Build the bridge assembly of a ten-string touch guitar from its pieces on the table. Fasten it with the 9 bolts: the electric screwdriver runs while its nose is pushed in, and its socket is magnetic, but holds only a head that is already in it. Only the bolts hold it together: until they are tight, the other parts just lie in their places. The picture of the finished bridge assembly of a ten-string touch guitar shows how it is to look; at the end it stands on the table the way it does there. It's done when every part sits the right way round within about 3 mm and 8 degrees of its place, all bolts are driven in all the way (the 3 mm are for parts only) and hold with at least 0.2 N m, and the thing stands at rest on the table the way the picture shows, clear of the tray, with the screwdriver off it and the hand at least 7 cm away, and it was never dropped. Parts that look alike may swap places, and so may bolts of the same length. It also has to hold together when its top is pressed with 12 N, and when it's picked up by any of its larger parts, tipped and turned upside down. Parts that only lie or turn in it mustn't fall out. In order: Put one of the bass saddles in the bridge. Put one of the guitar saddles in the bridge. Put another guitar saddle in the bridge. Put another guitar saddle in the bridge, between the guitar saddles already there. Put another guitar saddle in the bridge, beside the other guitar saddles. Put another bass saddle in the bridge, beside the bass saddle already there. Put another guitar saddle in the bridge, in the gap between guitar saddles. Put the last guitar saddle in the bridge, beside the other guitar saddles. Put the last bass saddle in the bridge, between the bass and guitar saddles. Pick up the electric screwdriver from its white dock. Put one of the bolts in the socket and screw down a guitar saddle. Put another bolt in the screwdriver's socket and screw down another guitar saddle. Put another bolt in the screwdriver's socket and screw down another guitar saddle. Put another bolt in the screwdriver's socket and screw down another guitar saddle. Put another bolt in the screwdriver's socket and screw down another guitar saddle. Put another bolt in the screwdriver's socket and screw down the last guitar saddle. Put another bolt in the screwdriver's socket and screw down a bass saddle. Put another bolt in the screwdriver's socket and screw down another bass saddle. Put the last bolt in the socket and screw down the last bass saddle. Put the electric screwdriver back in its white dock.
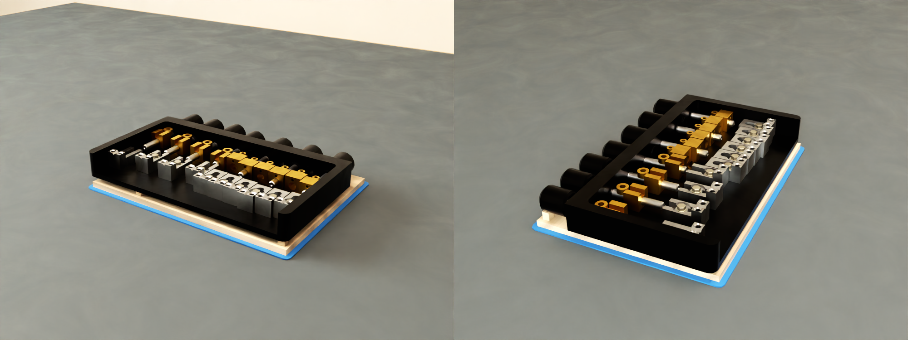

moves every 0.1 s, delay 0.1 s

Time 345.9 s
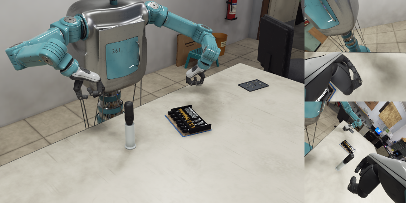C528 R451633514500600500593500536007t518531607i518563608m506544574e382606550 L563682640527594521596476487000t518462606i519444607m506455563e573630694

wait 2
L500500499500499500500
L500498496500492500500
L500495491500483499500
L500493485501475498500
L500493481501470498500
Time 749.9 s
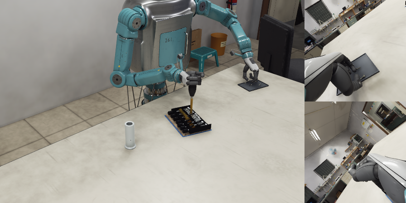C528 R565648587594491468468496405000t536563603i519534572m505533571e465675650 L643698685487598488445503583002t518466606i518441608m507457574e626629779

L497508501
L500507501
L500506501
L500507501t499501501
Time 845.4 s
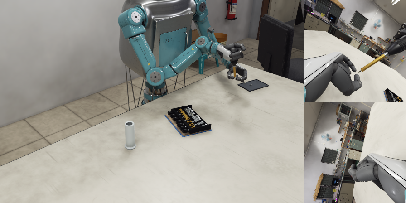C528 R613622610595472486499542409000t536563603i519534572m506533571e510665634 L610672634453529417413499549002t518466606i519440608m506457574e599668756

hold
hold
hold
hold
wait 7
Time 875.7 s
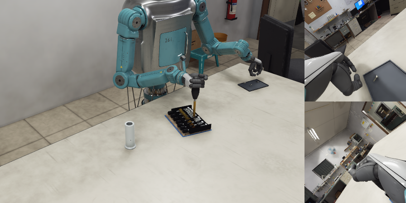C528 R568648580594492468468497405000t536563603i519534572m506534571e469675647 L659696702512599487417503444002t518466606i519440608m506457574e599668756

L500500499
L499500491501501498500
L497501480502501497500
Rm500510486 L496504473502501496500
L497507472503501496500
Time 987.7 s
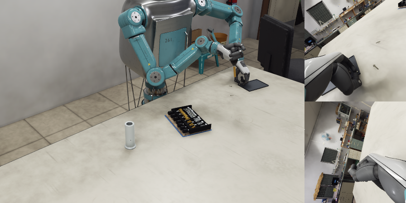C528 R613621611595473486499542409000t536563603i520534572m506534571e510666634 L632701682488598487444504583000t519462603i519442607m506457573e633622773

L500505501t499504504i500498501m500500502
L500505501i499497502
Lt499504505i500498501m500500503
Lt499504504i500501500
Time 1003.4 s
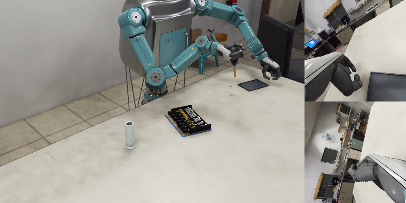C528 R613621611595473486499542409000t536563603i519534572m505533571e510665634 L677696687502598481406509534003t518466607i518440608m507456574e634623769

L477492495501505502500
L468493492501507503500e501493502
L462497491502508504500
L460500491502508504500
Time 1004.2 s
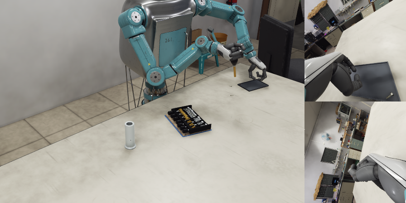C528 R613621611595473486499542409000t536563603i519534572m505533571e510665634 L653695682491599486413500549003t518466607i518440608m507456574e634622769

L498501500500500501500
hold
hold
hold
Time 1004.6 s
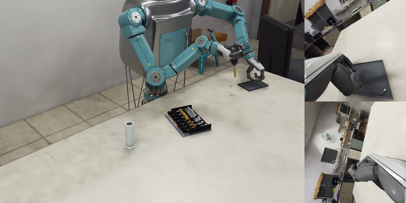C528 R613621611595473486499542409000t536563603i519534572m505533571e510665634 L652696681490598486414498551003t518466607i518440608m507456574e634622769

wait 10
L496500500
L488501501500497501500
L477502501501494502500
L468501501501491503500
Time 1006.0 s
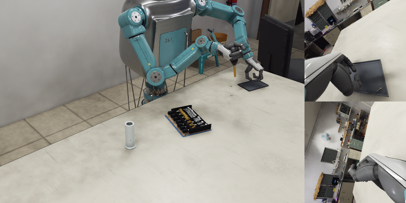C528 R613621611595473486499542409000t536563603i519534572m505533571e510665634 L649696681489598486413498549003t518466607i518440608m507456574e634623769

L466502501501491503500
L472506501501493502500
L481508501501495501500
L491508501
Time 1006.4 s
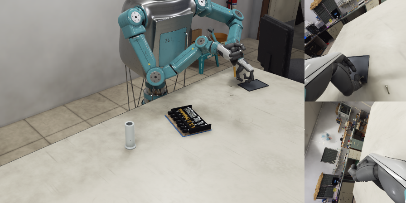C528 R613621611595473486499542409000t536563603i519534572m505533571e510665634 L635698682488598486408494538003t518466607i518440608m507456574e633628767

L497507501
L500507500
L500506500
L500505500
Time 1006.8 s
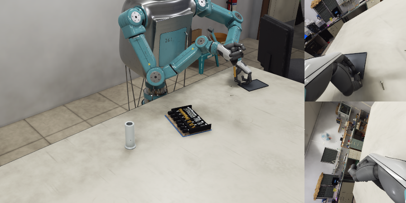C528 R613621611595473486499542409000t536563603i519534572m505533571e510665634 L634700682488598486407494536003t518466606i518440608m507456574e632630766

L501505500
L503505499500500499500t499501501
L505505498500499497500t499501502
L506505498499499497500
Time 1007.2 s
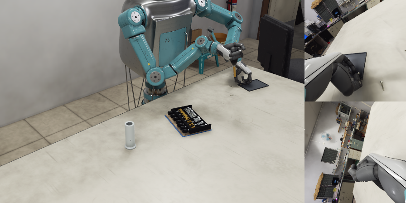C528 R613621611595472486499542409000t536563603i519534572m505533571e510665634 L634701682489598485407495537002t518465604i518440608m507456574e632631766

L506505499499499497500
L507505499t500499501i500502499m500500499
L506505499t501496499i501505498m500500497
L503506499t501494498i501507496
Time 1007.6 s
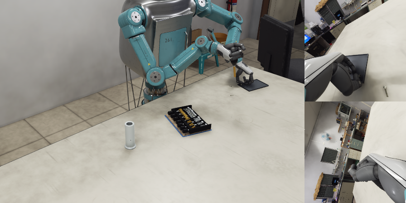C528 R613621611595473486499542409000t536563603i519534572m505533571e510665634 L637701681492598484407498535000t517464604i518441607m507456573e632632765

L500505500t501495499i501506497m500500497
L499504500t500499501i500502500m500500497
L500504500t499506504i499496503m500500502
Lt499507505m500501504
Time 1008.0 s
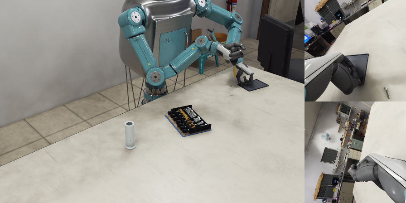C528 R613621611595473486499542409000t536563603i519534572m505533571e510665634 L637702681492598484407498535000t518459602i519446605m507456570e632632765

L500500500t499508506i499495503
L499501501t499508506i499496503m500500502
Li499497502
hold
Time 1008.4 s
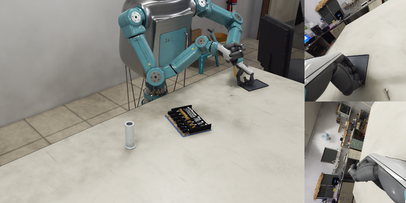C528 R613621611595473486499542409000t536563603i519534572m505533571e510665634 L638701680492598484407498535000t518464606i518442608m507457574e632632765

hold
hold
L499505501
L498508501
L498509501t500501500i500501499
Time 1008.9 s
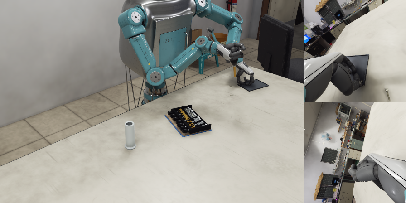C528 R613621611595473486499542409000t536563603i519534572m505533571e510665634 L638701680492598484406499535000t518464607i518442608m507457574e632632765

Lt501497498i501504498m500500499
Rm501511487 L498509502t501494497i501507497m500500497
Lt500493497i501507497
Lt500495499m500500497
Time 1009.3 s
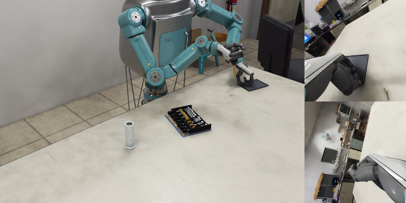C528 R613621611595473486499542409000t536563603i519534572m505534571e510665634 L637702680492598484407498535000t519462604i519445606m507457573e632632765

Lt500496500m500500497
Lm500500497
Lt500496499i501503499m500500497
Rm500511486 L500505501t500496499i501504499m500500497
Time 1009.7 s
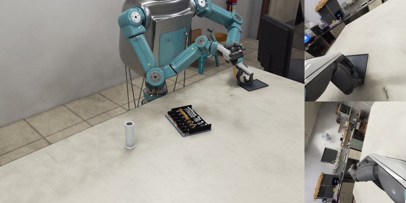C528 R612621611595472486499542409000t536563603i520535572m506534572e510665634 L637702680492598484407498535000t519459604i519447605m507457569e632632765

L500503501m500500497
L500500501m500500497
L500497501t499495498i500504499m500500497
L500493500m500499498
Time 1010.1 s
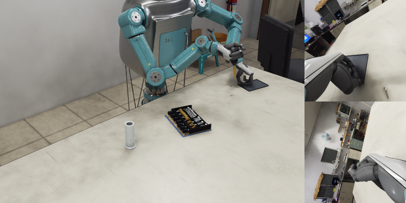C528 R613621611595473486499542409000t536563603i519534572m506534571e510665634 L637702681492598484406498535000t519459604i520448605m507457565e632632765

L500489499t500494498i500505498
Rm500510486 L500491500i501505498m500499499
L500503500
hold
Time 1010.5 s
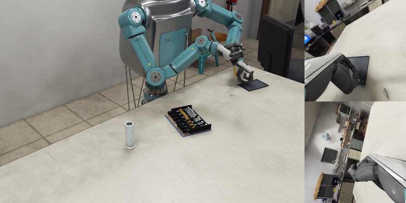C528 R613621611595473486499542409000t536563603i519534572m506534571e510665634 L637698681492598484407498536000t518459605i519448606m507456563e632631766

Lt501494496i501506497
hold
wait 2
L500499500t500494497
L500496501t500498498i500501499m500500503
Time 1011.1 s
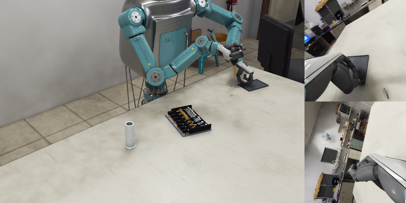C528 R613621611595473486499542409000t536563603i519534572m505534571e510665634 L637700680492598484407498536000t518459605i520448607m507455563e632632765

Rm500510485 L505493501500502500500t499504500i499495500m500502507
L521492501500507500500t500507501i499492501m499501507
L534493502500511500500i499493501m499500506
L534495502500512501500t500504501i499496501m499500506
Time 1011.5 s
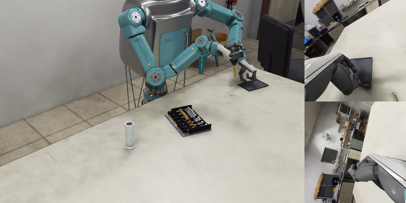C528 R613621611595473486499542409000t536563603i519534572m505533571e510665634 L643697681491598485409498542000t518463606i519443607m506457569e633629767

L525496501500509500500m500501503
L513498500m500500502
L504499500500501500500m500499501
Lm500499501
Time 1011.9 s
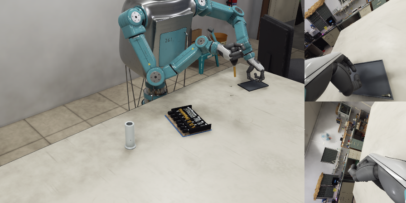C528 R613621611595473486499542409000t536563603i519534572m505533571e510665634 L652696681489598486414498551002t518466606i518440608m506457573e634623769

hold
hold
hold
hold
hold
Rm501511486
hold
hold
hold
hold
hold
Rm500511486
hold
hold
hold
hold
hold
hold
hold
hold
hold
hold
hold
hold
hold
hold
hold
hold
hold
hold
hold
Rm500511486
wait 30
Ri502510485
hold
hold
hold
hold
hold
hold
hold
hold
hold
hold
hold
hold
hold
hold
hold
hold
hold
hold
hold
hold
hold
L502499498500506500500
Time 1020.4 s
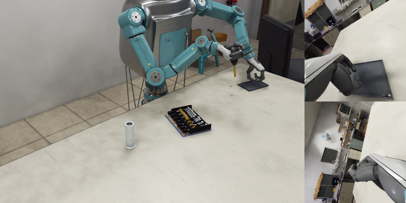C528 R613621611595473486499542409000t536563603i519534572m505534571e510665634 L652696681489598486414498551002t518466606i518440608m506456574e634623769

L505499494500514500500
L507499491500522500500
L508498487500528500500
L510496486499530500500
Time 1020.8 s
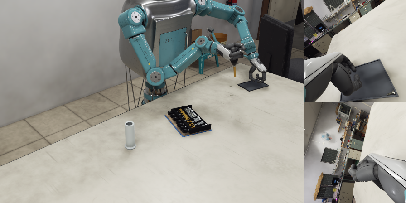C528 R613621611595473486499542409000t536563603i519534572m505534571e510665634 L654696678486598490429497570002t518466606i518440608m506456574e635622769

L510496486499530500500e509493484
L510497486499530500500
L510497485499530499500
L509497485500530500500
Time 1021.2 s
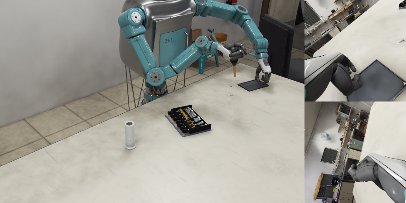C528 R613621611595473486499542409000t536563603i519534572m505534571e510666634 L658694672483598496465498594002t518466606i518440608m506456574e638620762

L508496485500531500500
Ri503510484 L507495484499532500500
L505496484499533500500
L502496485499533500500
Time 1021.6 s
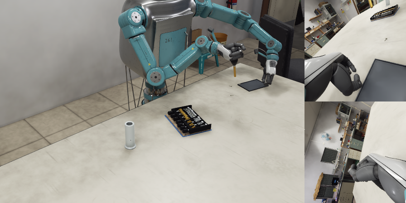C528 R613621611595473486499542409000t536563603i520534572m505534571e510666634 L662693665482598503510499599002t518466606i518440608m506456574e640625749

L500496486500532500500
L497496488500532500500
L494497492500532499500
Ri502510484 L490499497500532499500
